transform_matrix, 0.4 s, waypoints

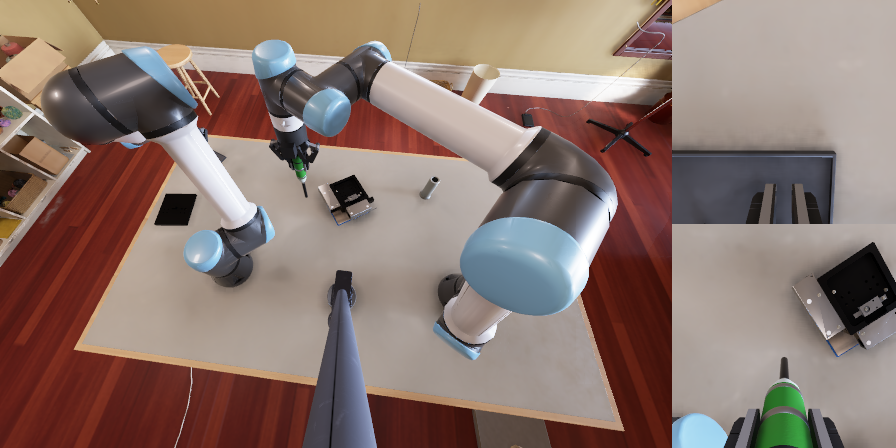R 319 168 323, 1 -1 -100, 0 -100 1, 31. L 566 703 55, 0 -1 -100, 92 -40 0, 10. Camera -100 7 842, 42 5 -91, 12 -99 0
right matrix: 1.000 0.000 0.011 0.319 0.000 -1.000 -0.008 0.168 0.011 0.008 -1.000 0.323; gripper: 0.031
left matrix: 0.396 0.918 0.001 0.566 0.918 -0.396 -0.005 0.703 -0.004 0.003 -1.000 0.055; gripper: 0.010

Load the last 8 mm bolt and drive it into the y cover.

right matrix: 1.000 0.000 0.011 0.326 0.000 -1.000 -0.008 0.141 0.011 0.008 -1.000 0.316; gripper: 0.000
left matrix: 0.397 0.918 0.001 0.566 0.918 -0.397 -0.005 0.703 -0.004 0.003 -1.000 0.055
